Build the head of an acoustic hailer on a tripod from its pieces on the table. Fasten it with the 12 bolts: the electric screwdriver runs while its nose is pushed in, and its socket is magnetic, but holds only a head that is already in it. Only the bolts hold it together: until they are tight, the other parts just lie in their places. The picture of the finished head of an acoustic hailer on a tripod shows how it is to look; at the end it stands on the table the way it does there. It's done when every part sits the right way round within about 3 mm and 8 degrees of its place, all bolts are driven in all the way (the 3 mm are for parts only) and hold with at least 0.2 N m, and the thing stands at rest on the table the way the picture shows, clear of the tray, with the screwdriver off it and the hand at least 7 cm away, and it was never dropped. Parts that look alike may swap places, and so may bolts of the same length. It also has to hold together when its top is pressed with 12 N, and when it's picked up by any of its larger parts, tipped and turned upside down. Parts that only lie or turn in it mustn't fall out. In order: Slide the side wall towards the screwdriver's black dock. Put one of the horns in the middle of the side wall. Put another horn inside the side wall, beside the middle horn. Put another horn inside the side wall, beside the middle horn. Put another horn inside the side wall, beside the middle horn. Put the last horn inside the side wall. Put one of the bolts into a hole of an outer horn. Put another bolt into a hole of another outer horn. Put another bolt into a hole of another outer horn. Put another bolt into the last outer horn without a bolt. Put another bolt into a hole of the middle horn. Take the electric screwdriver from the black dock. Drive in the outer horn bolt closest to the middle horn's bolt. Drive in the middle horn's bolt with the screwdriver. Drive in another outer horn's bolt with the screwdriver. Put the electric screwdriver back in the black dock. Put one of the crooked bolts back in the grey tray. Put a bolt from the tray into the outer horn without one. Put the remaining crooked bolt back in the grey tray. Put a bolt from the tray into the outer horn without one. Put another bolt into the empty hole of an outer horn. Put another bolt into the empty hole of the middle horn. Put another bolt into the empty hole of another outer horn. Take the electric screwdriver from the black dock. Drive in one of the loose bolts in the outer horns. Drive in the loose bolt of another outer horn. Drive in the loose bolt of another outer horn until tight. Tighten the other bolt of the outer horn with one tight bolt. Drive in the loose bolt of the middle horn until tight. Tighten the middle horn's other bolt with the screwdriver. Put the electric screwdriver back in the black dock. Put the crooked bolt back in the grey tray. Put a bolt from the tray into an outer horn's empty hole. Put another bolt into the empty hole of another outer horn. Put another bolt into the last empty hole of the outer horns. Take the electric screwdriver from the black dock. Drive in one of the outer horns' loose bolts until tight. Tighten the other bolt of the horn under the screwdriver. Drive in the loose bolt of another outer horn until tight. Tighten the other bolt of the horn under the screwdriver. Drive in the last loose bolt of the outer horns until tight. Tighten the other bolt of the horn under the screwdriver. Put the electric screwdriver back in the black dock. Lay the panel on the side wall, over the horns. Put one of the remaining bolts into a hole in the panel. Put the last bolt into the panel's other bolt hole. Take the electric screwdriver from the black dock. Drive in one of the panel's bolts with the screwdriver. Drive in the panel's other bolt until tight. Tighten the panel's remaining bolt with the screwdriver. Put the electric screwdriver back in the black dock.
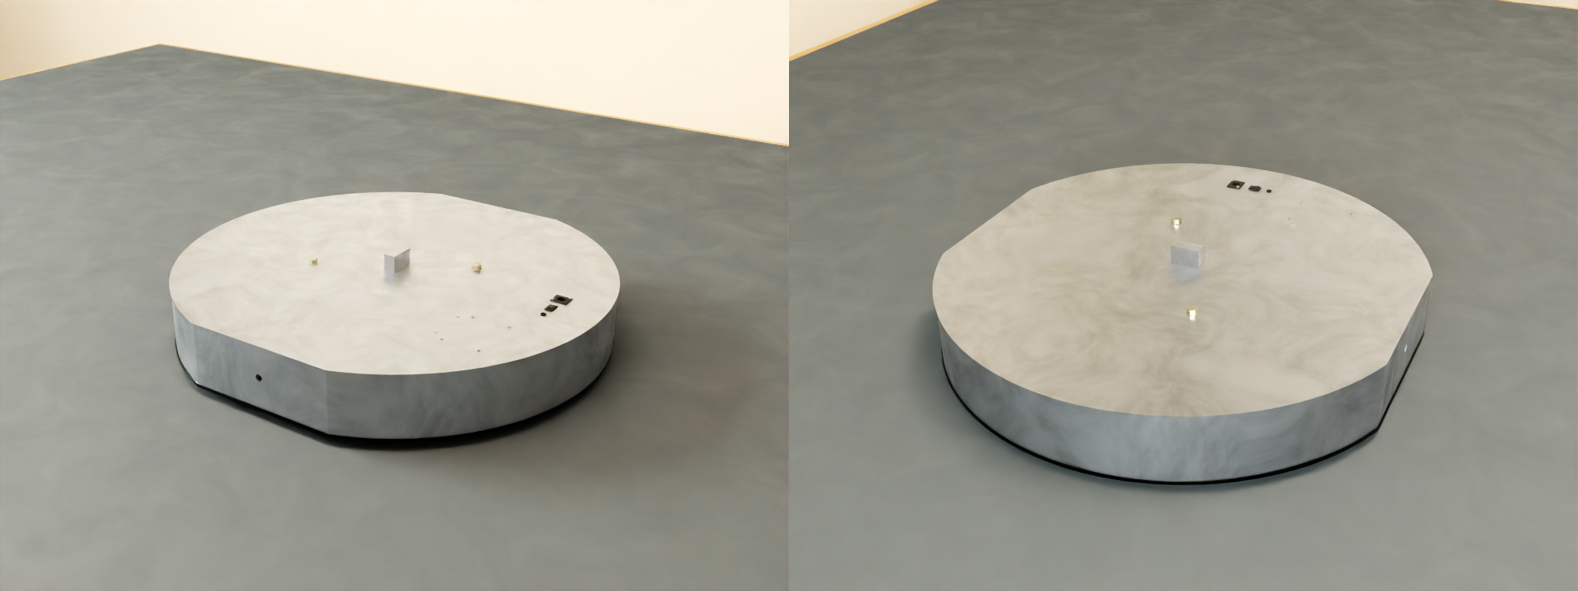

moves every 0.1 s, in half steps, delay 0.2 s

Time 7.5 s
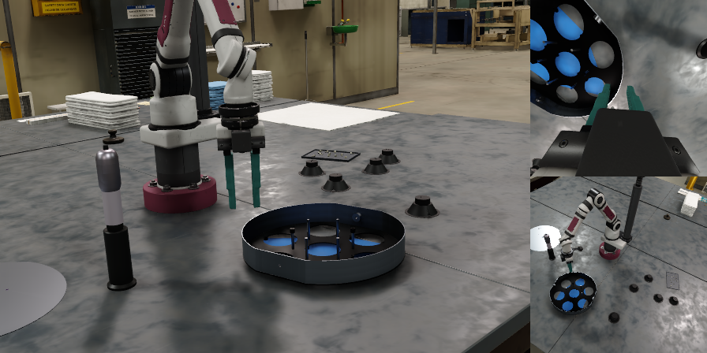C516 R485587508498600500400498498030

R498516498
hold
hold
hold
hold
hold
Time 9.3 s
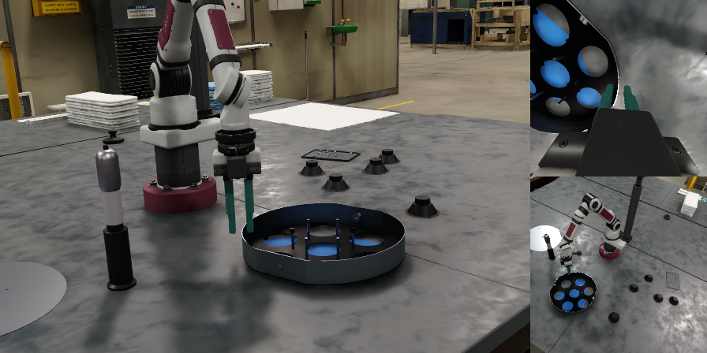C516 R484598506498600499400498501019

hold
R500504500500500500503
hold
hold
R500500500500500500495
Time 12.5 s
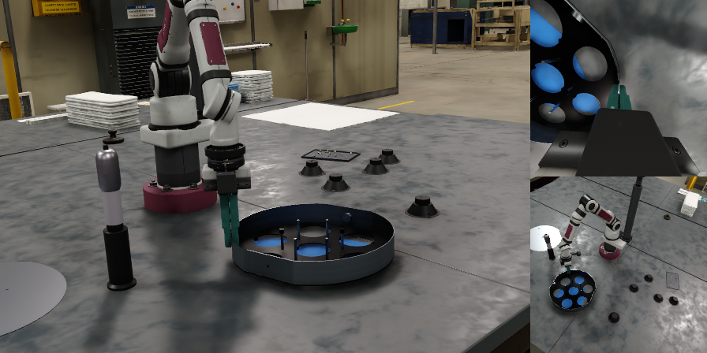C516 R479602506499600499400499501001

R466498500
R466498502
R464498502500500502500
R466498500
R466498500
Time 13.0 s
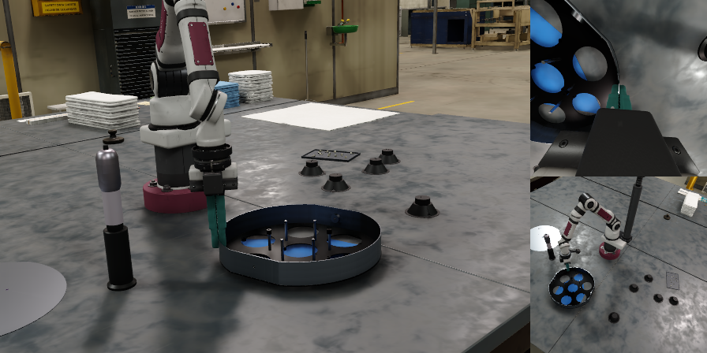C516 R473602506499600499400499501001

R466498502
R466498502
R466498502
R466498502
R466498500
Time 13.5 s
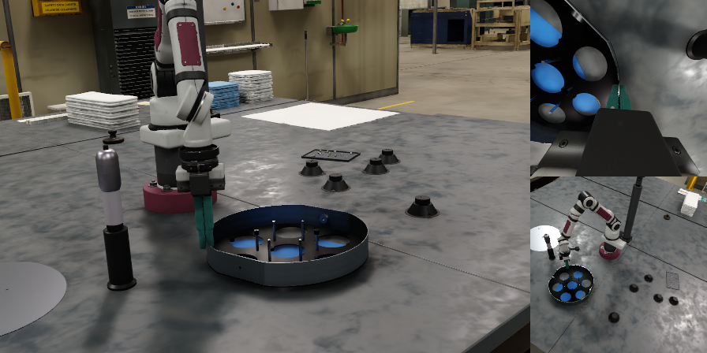C516 R467602506499600499400499501001

R466498500
R466498500
R472498500
R482498501
R490498503
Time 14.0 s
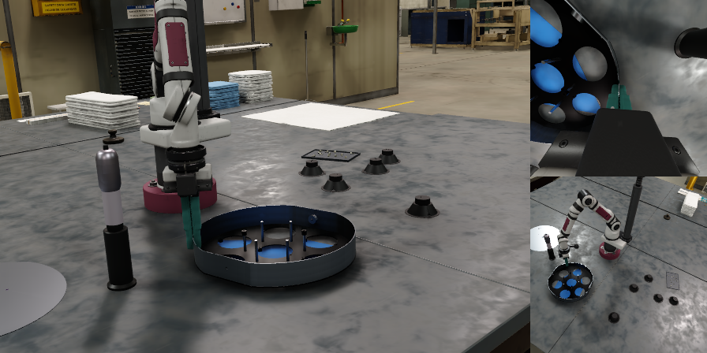C516 R462602506499600499400499501001

R494498502
R496498502
hold
hold
hold
hold
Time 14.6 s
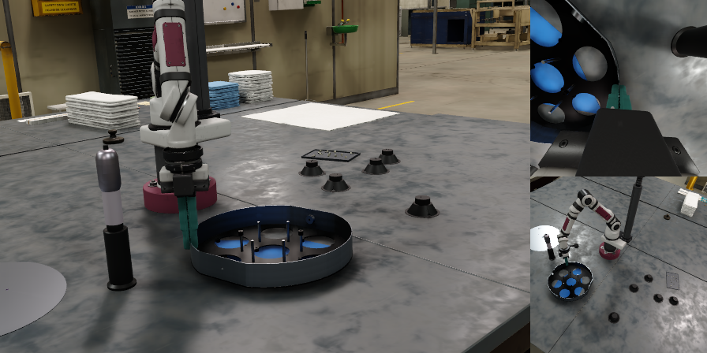C516 R461602506498600499400498501001

R496498500500500502519
hold
hold
hold
hold
hold
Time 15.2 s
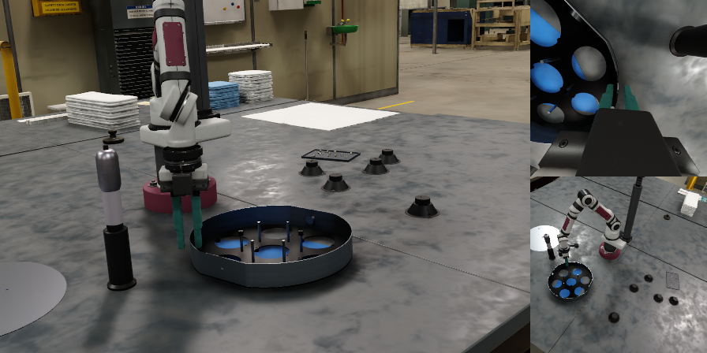C516 R461601506498600499400498501020

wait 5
R500486500
R500468500
R500460500
R500466498
R500480498
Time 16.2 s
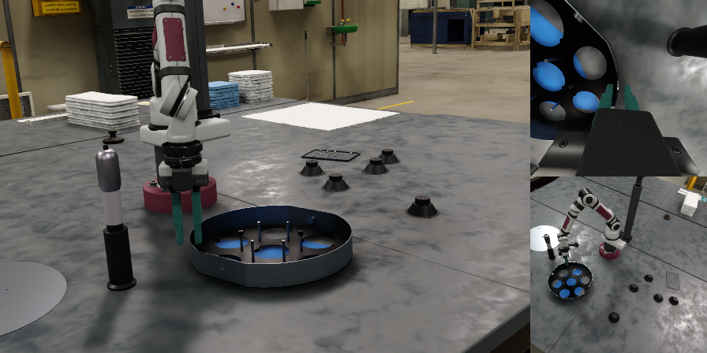C516 R461597506498600499400498501020

R500492500
hold
hold
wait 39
R508500504500498500500
R525498511500494500500
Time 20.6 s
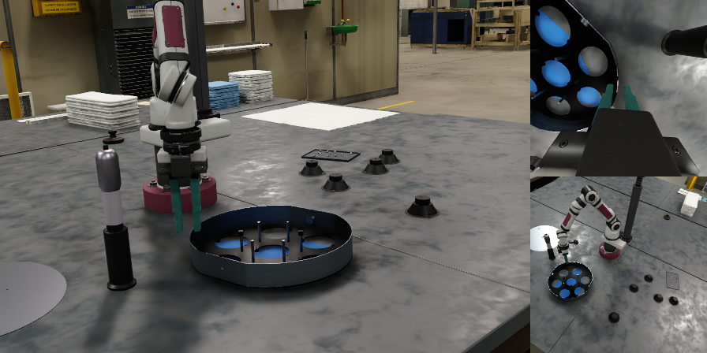C516 R461594506498600499400498501020

R547494521500488500500
R568490530500482498500
R582488537500478498500
R591490543500476498500
R595490544502474498500
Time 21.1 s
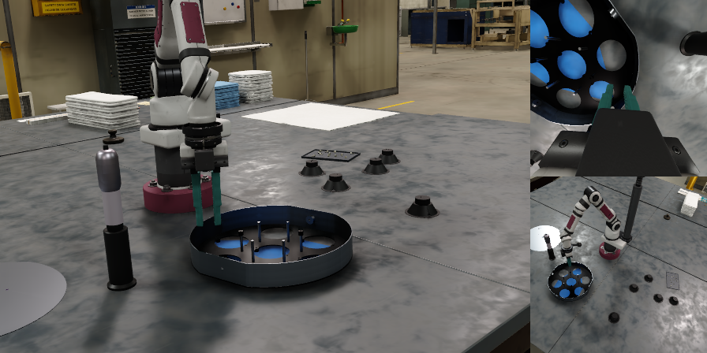C516 R474592512498600498401497489020

R599490544502472498500
R599492544502470498505
R599494544502468498500
R599492544502468498507
R601492542502468498500
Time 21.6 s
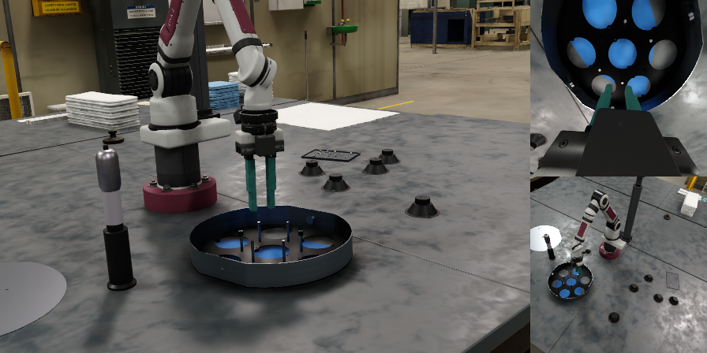C516 R498590523497600498407497465025

R603492544502468498507
R603492546502468496500
R603492546502468496506
R601492544502468498500
R599492542502468498506
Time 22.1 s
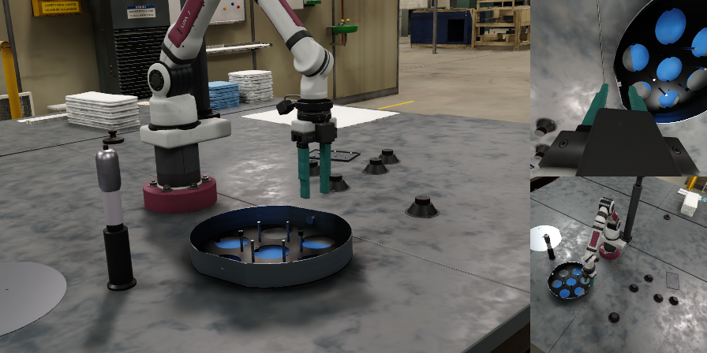C516 R524587534498600497420497440043

R599490544502468496500
R599490544502468496500
R599490542500470498500
R599492542500470498500
R597494542502472498500
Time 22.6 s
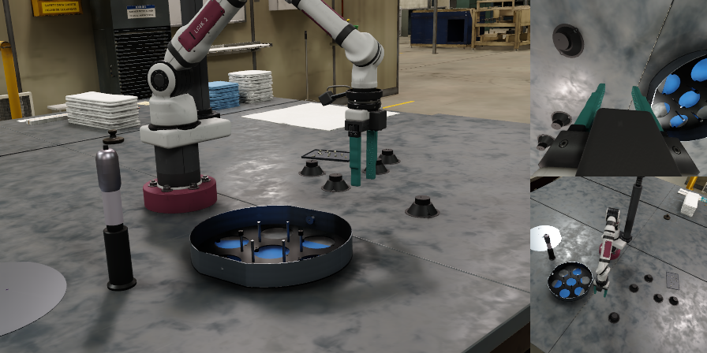C516 R548585545498600497439497420049

R597500540502474496500
R592506537502476496500
R580514533500478496500
R562524526500482498500
R541530518500488498500
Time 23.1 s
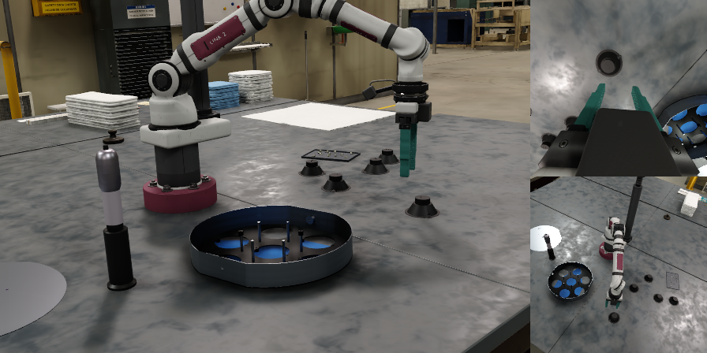C516 R572586556499600497460497408049

R523530509502492498500
R510520503
R504510502500498498500
R502502500
hold
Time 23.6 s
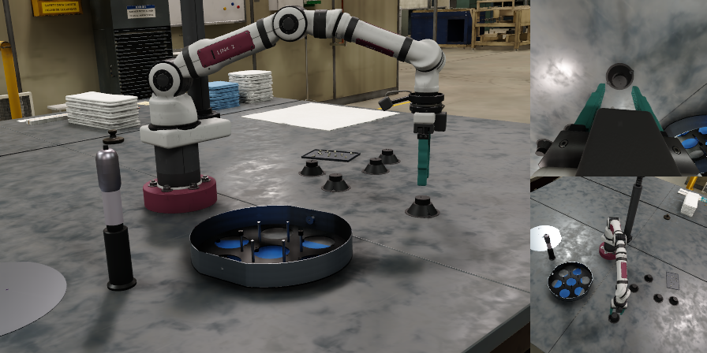C516 R576591558499600498465497406049

hold
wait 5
R500502500500500500503
R498514498
R498530496500500500494
R498538496
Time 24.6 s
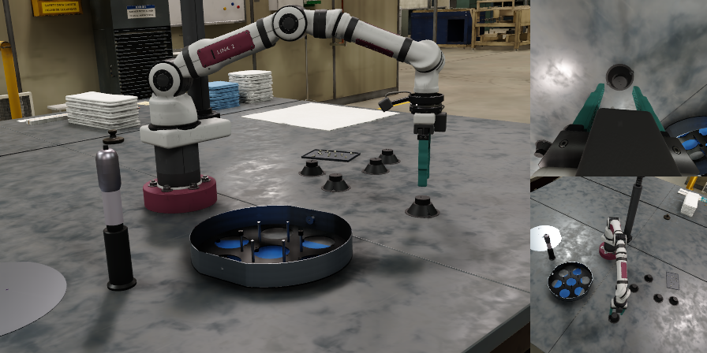C516 R576593557500600497465498406052

R498540498500500500493
R498534498
R500528498
R500516500
hold
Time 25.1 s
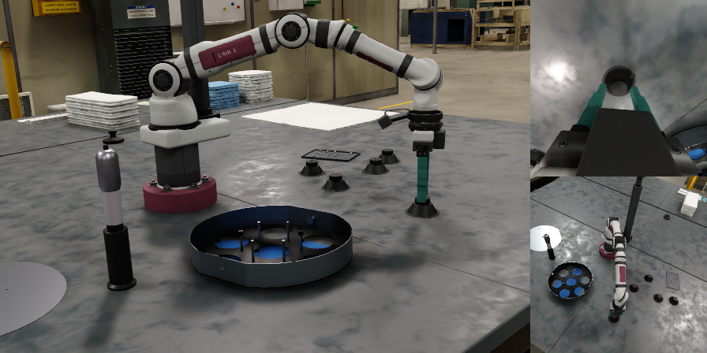C516 R576601557500600498465498406045

hold
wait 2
R500500500500500500460
R500500500500500500460
R500500500500500500460
hold
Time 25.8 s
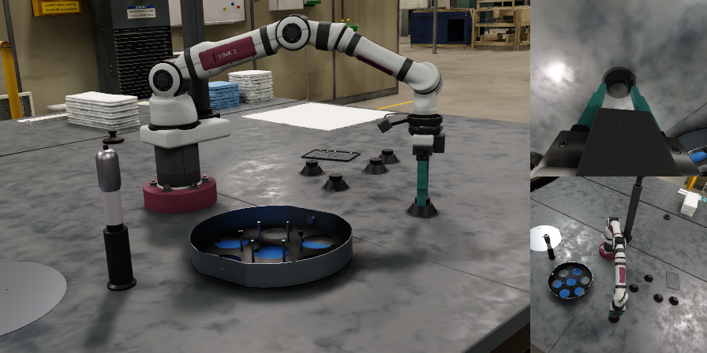C516 R576602557500600497465498406033

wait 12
R500498500
R498484498
R496464496500498500500
R477450483500492500500
R452446467500486500500
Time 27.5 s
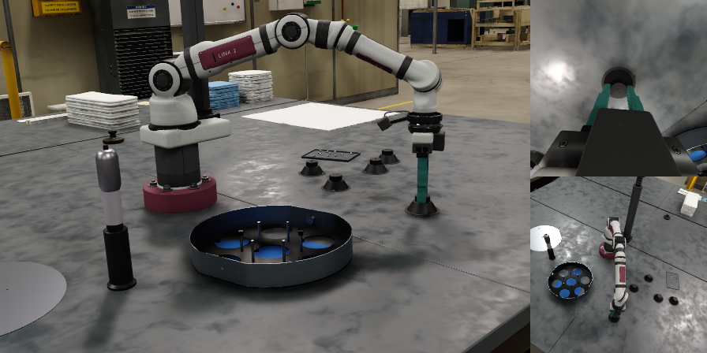C516 R576599556500600497465498406029

R429456452500482500500
R415468445500480502500
R404476442500478504500
R400480442500478504500
R400484442500476504500
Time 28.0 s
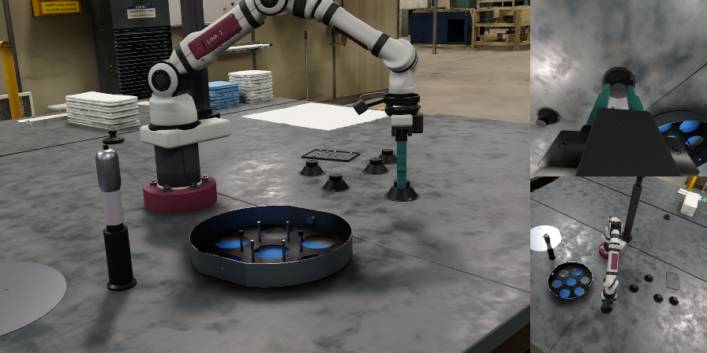C516 R558588545502600498481498402029

R402486442498476504500
R404488440498476502500
R404488438500476502500
R402488438500476504500
R402486440498476504500
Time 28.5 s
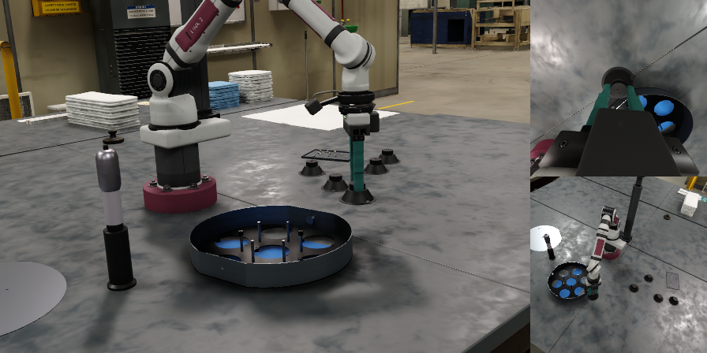C516 R533585529502600498502498400029

R400488442498476502500
R402492442500476502500
R402498440500478502500
R402506440498478504500
R417528451498482504500
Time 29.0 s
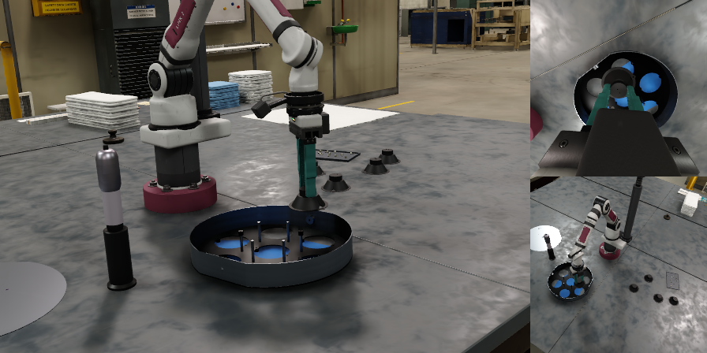C516 R508582514502600499522498403029

R438550462498484502500
R465562476
R487562489
R500552498
R502538500
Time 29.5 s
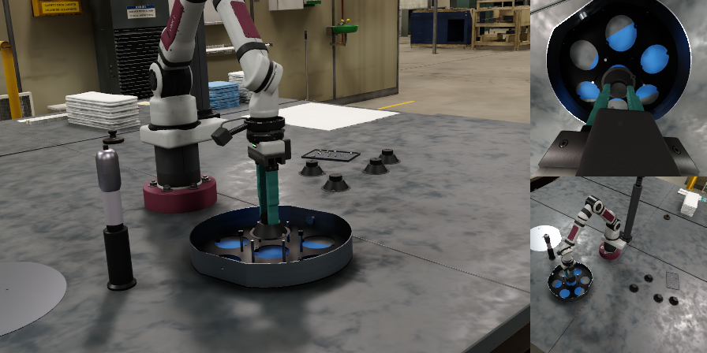C516 R494594506501600499533498405029

R500520500
R500508500
hold
hold
hold
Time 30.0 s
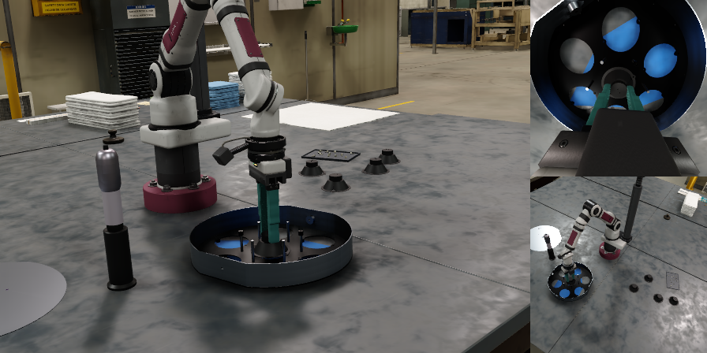C516 R494599506501600498533498406029

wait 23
R500500502500498500500
R502504502
R502504502
hold
hold
hold
hold
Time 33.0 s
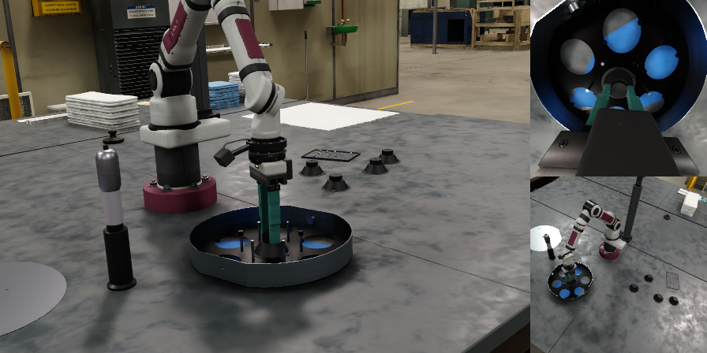C516 R495600506501600498533498406029

hold
hold
R500502500
hold
hold
R500502500
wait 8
R500502500500500500515
R500502500500500500512
hold
hold
hold
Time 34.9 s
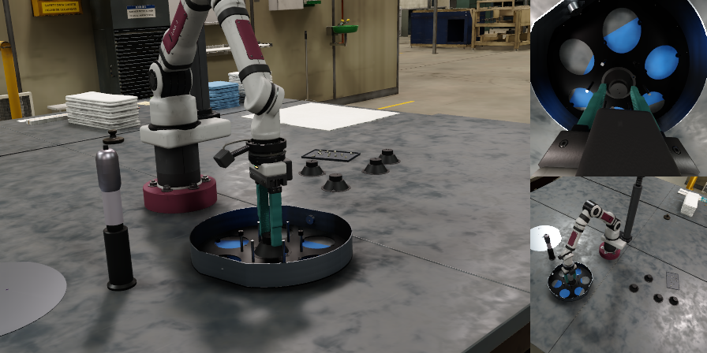C516 R495600506502600498533498406041

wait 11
R500486502
R502464504
R509450521500498500500
R523448545500494500500
R536456570500492500500
R545468585502492502500
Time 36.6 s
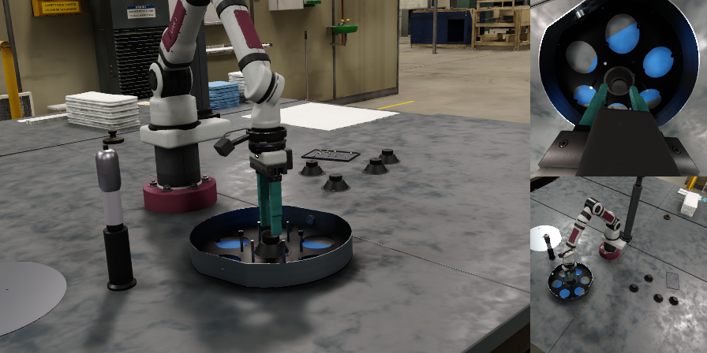C516 R496593509502600497534497406041

R550480595502490500500
R552488595502490500505
R550494595502490500500
R550494595504490500504
R548494597504490498500
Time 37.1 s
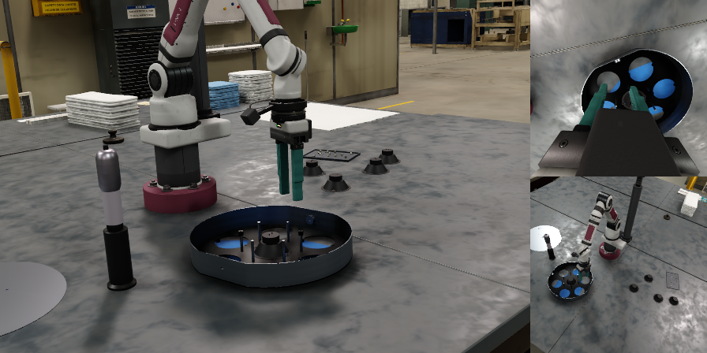C516 R508586531501600497542497409046

R544496600504490498500
R542496602502490500500
R540496602502490500503
R540494602504488500500
R540494604504488498504
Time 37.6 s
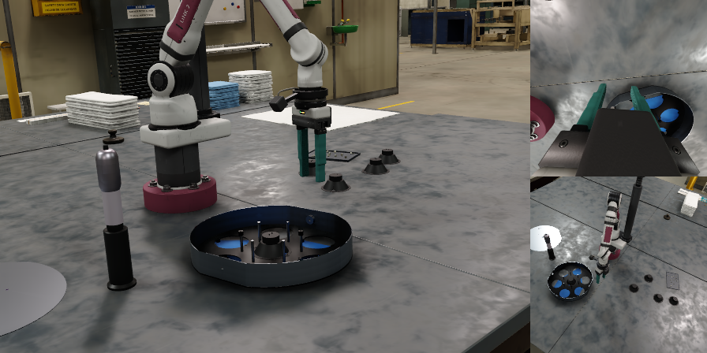C516 R519585555501600497550497413045

R536494604504490498500
R532496606504490500500
R530498604504490500500
R530502604504490500500
R526506601504490498500
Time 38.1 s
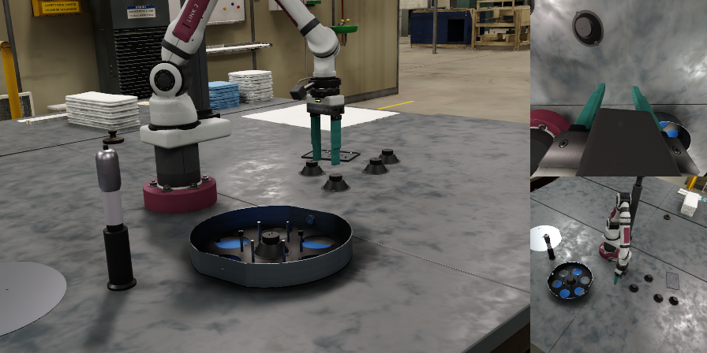C516 R529583581501600497557497418049

R524508597504492498500
R519518581504494500500
R516528563502494500500
R512532539
R507530518
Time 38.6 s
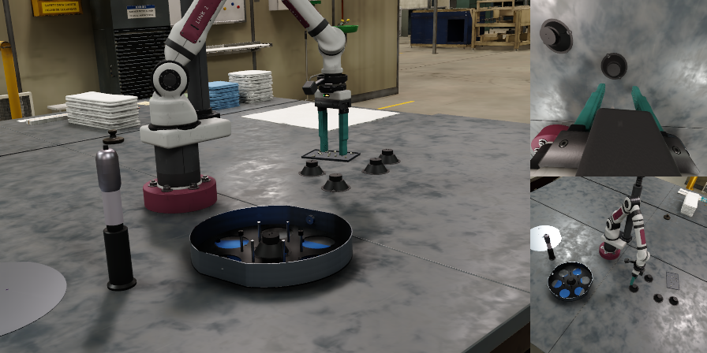C516 R535586604501600498563497422049

R504522506
R502510502502498500500
hold
hold
hold
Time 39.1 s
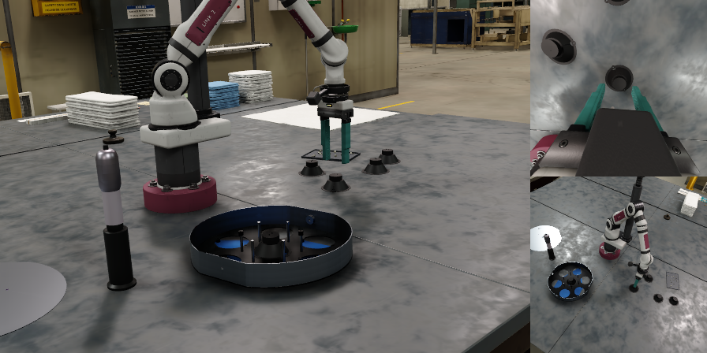C516 R536591608502600499564498424049

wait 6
R498506498500500500503
R498522496
R498536496500500500497
R498542496
R498538496500500498494
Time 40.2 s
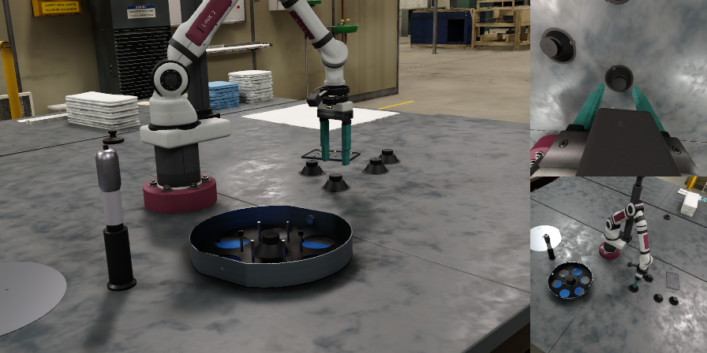C516 R536594607502600499565498424052

R498530496
R498520498
R500508500
hold
hold
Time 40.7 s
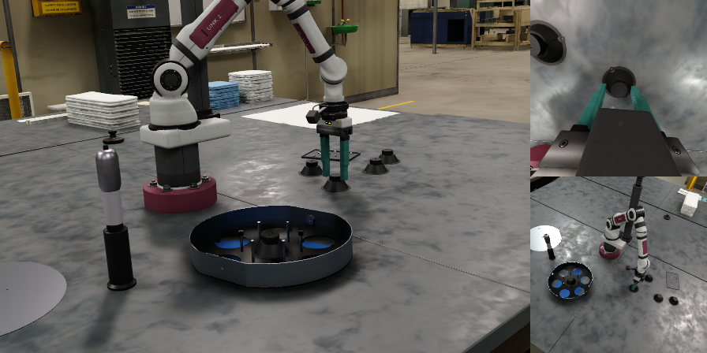C516 R535602607502600499565498424046

hold
R500500500500500500460
R500500500500500500460
R500500500500500500460
hold
hold
